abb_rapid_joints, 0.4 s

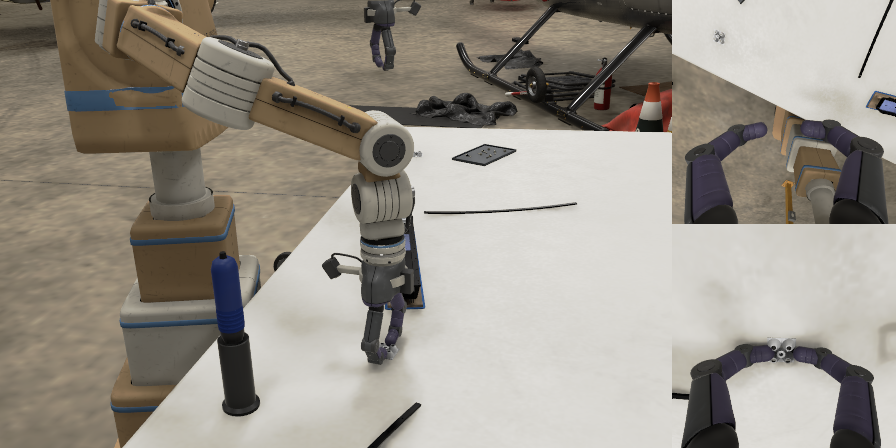R joints 75 59 -101 72 -64 -1 39, 371 -502 -3, 0 0 -100, 42 91 0, 19, tips 0 -18 129, 0 17 129. L joints 126 24 -120 91 -74 31 -104, 429 240 262, 0 0 -100, 22 -98 0, 35, tips 0 26 130, 0 -26 131. Torso joints 493. Base. Camera 320 -1413 558, -1 93 -37, 100 -1 -6
T_ROB_R: MoveAbsJ [75.0,59.1,-100.6,72.2,-64.2,-1.0,38.5], vmax, fine, tool0;
T_ROB_R: g_MoveTo 19.1;
T_ROB_R: Set_thumb [0.0,-18.3,129.2];
T_ROB_R: Set_index [0.0,17.4,129.5];
T_ROB_L: MoveAbsJ [125.5,23.7,-119.9,91.4,-74.5,30.5,-103.8], vmax, fine, tool0;
T_ROB_L: g_MoveTo 34.7;
T_ROB_L: Set_thumb [0.0,25.8,130.2];
T_ROB_L: Set_index [0.0,-25.5,130.6];
Set_torso [492.9];
Set_base [0.0,0.0,0.0];

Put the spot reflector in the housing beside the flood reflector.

T_ROB_R: MoveAbsJ [77.0,60.6,-99.8,74.8,-66.9,-1.5,39.4], vmax, fine, tool0;
T_ROB_R: g_MoveTo 16.0;
T_ROB_R: Set_thumb [0.0,-17.2,128.8];
T_ROB_R: Set_index [0.0,15.6,129.2];
T_ROB_L: MoveAbsJ [125.6,23.7,-119.9,91.5,-74.5,30.5,-103.7], vmax, fine, tool0;
T_ROB_L: g_MoveTo 34.9;
T_ROB_L: Set_index [0.0,-25.6,130.5];
